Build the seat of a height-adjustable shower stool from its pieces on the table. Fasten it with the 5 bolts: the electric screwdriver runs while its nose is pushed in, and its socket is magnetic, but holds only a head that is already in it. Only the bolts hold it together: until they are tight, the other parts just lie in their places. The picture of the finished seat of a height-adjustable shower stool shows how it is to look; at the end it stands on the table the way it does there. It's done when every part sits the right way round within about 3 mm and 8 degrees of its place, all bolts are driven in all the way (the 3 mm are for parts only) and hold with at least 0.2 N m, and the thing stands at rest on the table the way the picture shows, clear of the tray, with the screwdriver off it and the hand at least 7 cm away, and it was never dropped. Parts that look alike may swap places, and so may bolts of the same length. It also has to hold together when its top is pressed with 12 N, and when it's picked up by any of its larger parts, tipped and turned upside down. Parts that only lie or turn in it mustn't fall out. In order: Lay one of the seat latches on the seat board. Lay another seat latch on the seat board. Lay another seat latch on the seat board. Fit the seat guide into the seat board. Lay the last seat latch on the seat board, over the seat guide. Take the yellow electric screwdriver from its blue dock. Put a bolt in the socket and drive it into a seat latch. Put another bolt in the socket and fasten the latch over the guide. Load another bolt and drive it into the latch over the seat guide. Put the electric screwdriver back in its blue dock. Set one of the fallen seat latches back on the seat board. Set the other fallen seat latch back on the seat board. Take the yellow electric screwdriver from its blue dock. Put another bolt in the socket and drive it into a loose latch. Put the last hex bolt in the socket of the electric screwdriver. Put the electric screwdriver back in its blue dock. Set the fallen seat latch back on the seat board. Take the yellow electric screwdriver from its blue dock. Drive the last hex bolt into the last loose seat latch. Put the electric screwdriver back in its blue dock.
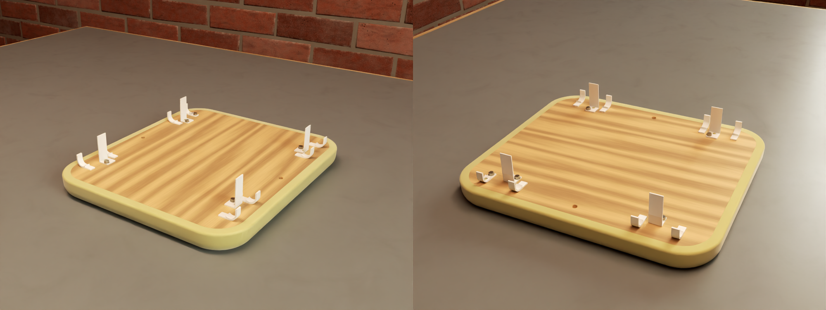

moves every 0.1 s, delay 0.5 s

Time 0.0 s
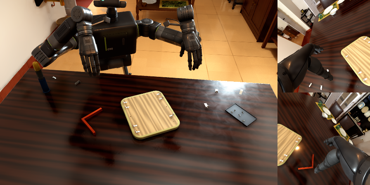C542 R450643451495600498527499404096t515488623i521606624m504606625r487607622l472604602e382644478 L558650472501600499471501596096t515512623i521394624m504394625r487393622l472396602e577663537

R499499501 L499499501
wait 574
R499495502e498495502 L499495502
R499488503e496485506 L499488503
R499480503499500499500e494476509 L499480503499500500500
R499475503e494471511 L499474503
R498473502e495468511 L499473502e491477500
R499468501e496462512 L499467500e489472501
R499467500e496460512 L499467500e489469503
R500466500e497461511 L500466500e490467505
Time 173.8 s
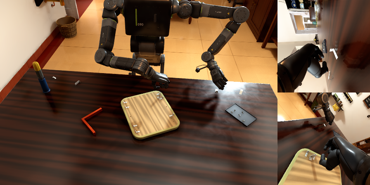C542 R531709485514599490597489521006t517532607i518562608m507544574r490540566l478540559e446682526 L635725506570563466532515593005t518467607i518438607m506457575r490460566l479461560e650634567

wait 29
L498499499
L494499494500499500500
L491498489500498500500
L492498489
L494499493500499500500
L497499497
L498499499
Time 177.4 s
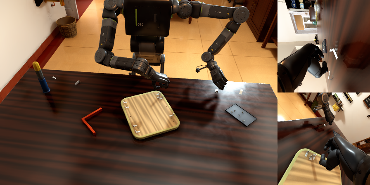C542 R531709485514599490597489521006t517532607i518562608m507544574r490540566l478540559e446681526 L634725505570563466532515594005t518467607i518438607m506457575r490460566l479461560e650634567

hold
hold
hold
hold
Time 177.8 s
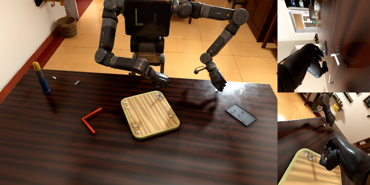C542 R531709485514599490597489521006t517532607i518562608m507544574r490540566l478540559e446681526 L632725501570563468530515594005t518467607i518438607m506457575r490460566l479461560e649637566

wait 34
L492502502
L483506503
L482510503
L487512502
L494512501
L497511501
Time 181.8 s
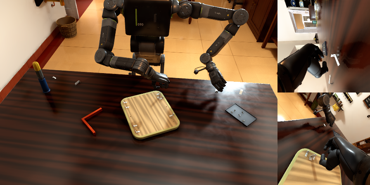C542 R531709485514599490597489521006t517532607i518562608m507544574r490540566l478540559e446681526 L632725501570563468530515594005t518467607i518438607m506457575r490460566l479461560e649637565

L499507500500501500500
hold
L499499500
hold
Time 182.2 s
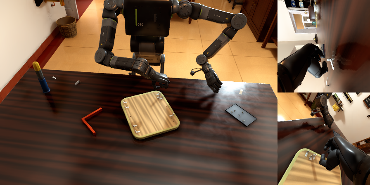C542 R531709485514598490597489521006t517532607i518562608m507544574r490540566l478540559e446681526 L626729502570563468530515594005t518467607i518438607m506457575r490460566l479461560e648644564

hold
hold
hold
L499498501
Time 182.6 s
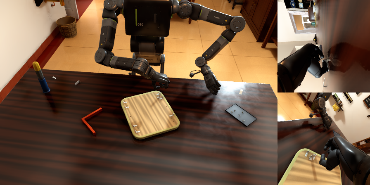C542 R532709485514599490597489521006t517532607i518562608m507544574r490540566l478540559e446681526 L625733502570563467531515594005t518467607i518438607m506457575r490460566l479461560e647647563

hold
L499498501
Lt500498500i500502501
Lt500495500i500504501
Li501505500
Li501506500
Li501506500
Li500505500
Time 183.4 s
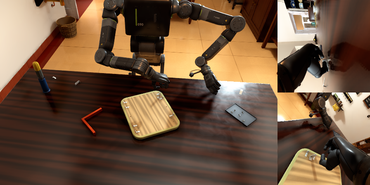C542 R531709485514599490597489521006t517532607i518562608m507544574r490540566l478540559e446681526 L625732503570563467531515594005t518467607i518438607m506457575r490460566l479461560e647646564

Lt500498499i500504499
Lt500496499
Lt500500499
Lt501498499i501504498m500500499r500500498l500500499
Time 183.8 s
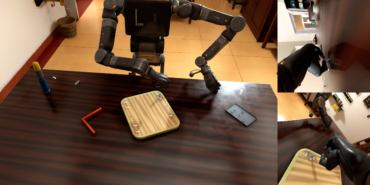C542 R531709485514599490597489521006t517532607i518562608m507544574r490540566l478540559e446681526 L625732503570563467531515594000t518463607i519444608m506457575r490460566l479461560e647646564

Lt500496497i501506496m500500497r500500497l501500497
Lm500500497
Lt500494497i501506497m500500497r500500497l501500497
Lt501494497m500500497r500500497
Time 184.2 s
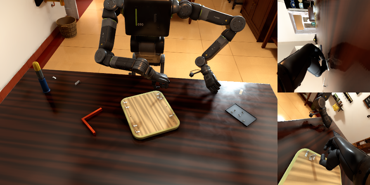C542 R531709485514599490597489521006t517532607i518562608m507544574r490540566l478540559e446681526 L625732503570563467531515594000t517461606i519448608m506457575r490460566l479461560e647646564

Lm500500497r500500497l500500498
Lm500500497r500500497l500500498
Lm500500497r500500497l500499498
Lm500500497l500499498
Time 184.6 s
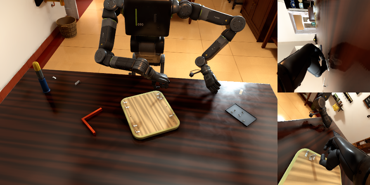C542 R531709485514599490597489521006t517532607i518562608m507544574r490540566l478540559e446681526 L625732503570563467531515594000t517462606i519449608m507457572r490460564l479461557e647646564

Lm500500497r499499498l500499498
Lm500500497l500499498
Lm500499498r500499498
L499499500500498501500r500499499l500499499
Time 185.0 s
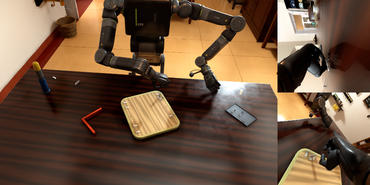C542 R531709485514599490597489521006t517532607i518562608m507544574r490540566l478540559e446681526 L625732503570563467531515594000t517461606i519450608m507457568r491460560l479461554e647646564

L499498500499495504500m500499499
L499497500498491507500r500498499
L499496500498487510500
L499496500498485511500
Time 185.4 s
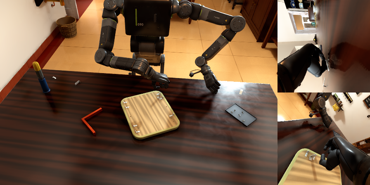C542 R531709485514599490597489521006t517532607i518562608m507544574r490540566l478540559e446681526 L625732503570563467531515594000t517461606i519450608m507456564r490459557l479459552e647646564

L499496500497485511500
L498496500497485511500
L499496500497485512500
L499496500497485512500
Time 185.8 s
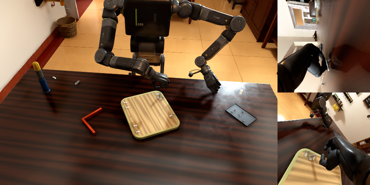C542 R532709485514599490597489521006t517532607i518562608m507544574r490540566l478540559e446681526 L625732503568568473521518596000t517461606i519450608m507455563r490458556l478458551e647647563

L500496500497485512500
L500496500497485511500
L500496500497485511500
L500496501498485511500
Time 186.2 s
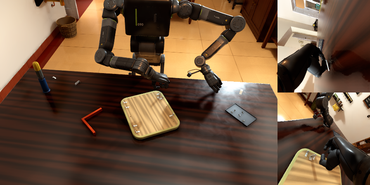C542 R531709485514599490597489521006t517532607i518562608m507544574r490540566l478540559e446681526 L624731503560578484496523597000t517461606i519450608m507455563r490457556l478458551e647647563

L500496501498485512500
L499496501497485512500
L499497501497485512500
L499497501497485512500
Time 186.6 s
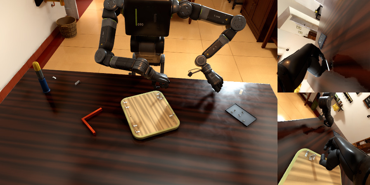C542 R531709485514599490597489521006t517532607i518562608m507544574r490540566l478540559e446681526 L624730503548587492470525592000t517461606i519450608m507455563r490457556l478458551e647646562

L500497501497485511500
L500497501496485510500
L500498501494485509500
L500499501492485507500
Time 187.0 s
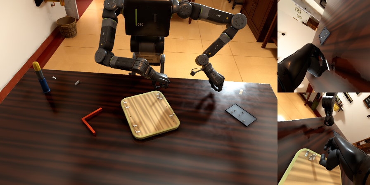C542 R531709485514599490597489521006t517532607i518562608m507544574r490540566l478540559e446681526 L624730504533594498447521582000t517461606i519450608m507455563r490457556l478458551e648644562

L500500501490485505500e499501497
L500500501489485504500
L500500500488485503500
L499502501489485503500
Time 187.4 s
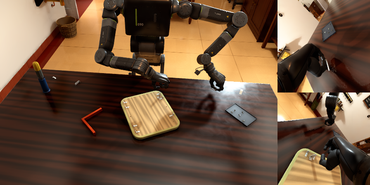C542 R531709485514599490597489521006t517532607i518562608m507544574r490540566l478540559e446681526 L623729504518598498427515567000t517461606i519450608m507455563r490457556l478458551e648642563

L499501500489485503500
L500501500488485503500
L499501501488485503500
L499501501488485503500
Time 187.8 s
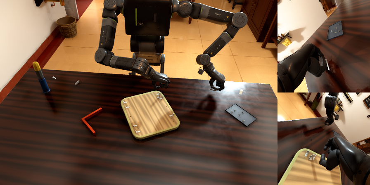C542 R531709485514598490597489521006t517532607i518562608m507544574r490540566l478540559e446681526 L623729504512598486413517546000t517461606i519450608m507455563r490457556l478458551e648642562

L499500501489485503500
L499500501489485503500
L498501501489486503500
L497501500488486504500t502494497e496517504
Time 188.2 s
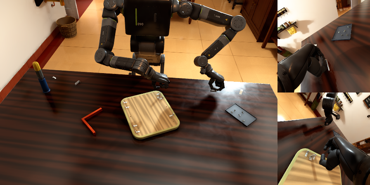C542 R531709485514599490597489521006t517532607i518562608m507544574r490540566l478540559e446681526 L623730503512595472404519523000t517461606i519450608m507455563r490457556l478458551e647647561

L497501500489486504500e494526515
L498501500490487503500e491532524
L499501501490487502500e487535527
L499502501490487502500e485535526
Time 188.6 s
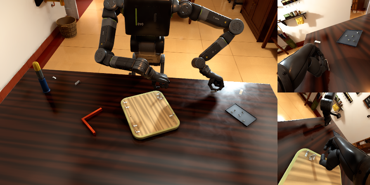C542 R531709485514599490597489521006t517532607i518562608m507544574r490540566l478540559e446681526 L623731503515590459401516498000t517461606i519450608m507455563r490457556l478458551e645652560

L499503500492489502500e486528519
L500503499495493501500
L499501499497497500500e495508506
L499500500
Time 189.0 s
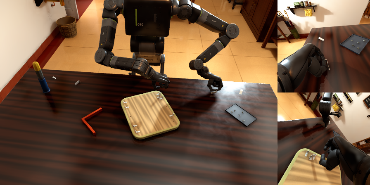C542 R531709484514598490597488521006t517532607i518562608m507544574r490540566l478540559e446681526 L622731503519584449403508477000t518462606i519450608m507455563r490457556l478458551e643662566

hold
hold
hold
hold
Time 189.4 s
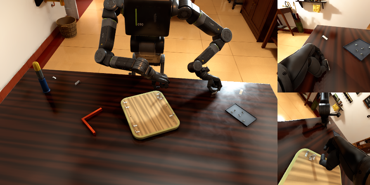C542 R531709485514598490597488521006t517532607i518562608m507544574r490540566l478540559e446681526 L622733502525579444407503463000t518462606i519450608m507455563r490457556l478458551e637673573

hold
hold
hold
L499498500
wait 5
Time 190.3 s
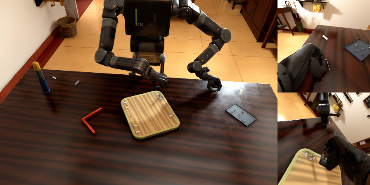C542 R531709485514599490597489521006t517532607i518562608m507544574r490540566l478540559e446681526 L622733502525579443407503463000t518462606i519450608m507455563r490457556l478458551e636674574

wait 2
Le488517519
Lt501497498i501502498
Lt499500500i500501500
Lt500501500i500499500
Lt500502500i499498500
Lt500503500i499497500
Lt500503500i499497501
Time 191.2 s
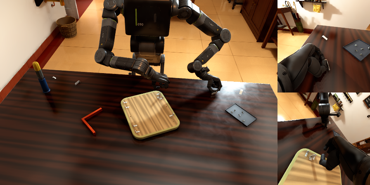C542 R532709485514599490597489521006t517532607i518562608m507544574r490540566l478540559e446681526 L622733502524579443407503464000t518462606i519450608m507455563r490457556l478458551e635677577

Lt500507500i499490500m500501504r500500503l500501501
Lt500505501r500501504l501502505
Lt500501500m500500506r500502507l500501504
Lt500499500m499500506l500501503
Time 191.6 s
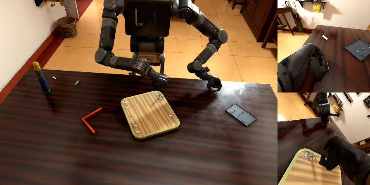C542 R531709485514599490597489521006t517532607i518562608m507544574r490540566l478540559e446681526 L622733502525579443407503463000t518463606i519449608m507455563r490457556l478458551e633678579

L498495502m499500506r499500503l500500502e500501504
L497488506m500500504r500500502e498502510
L496484508i500501500r500500502l500500502e498502512
L496484507m500500501
